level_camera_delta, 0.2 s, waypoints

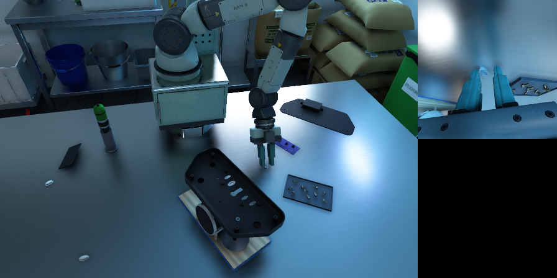R 211 735 653, 11 84 -53, 98 0 20, 22. Camera 1517, 1 69 72, 100 -2 0

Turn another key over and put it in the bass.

R500494500508497503500
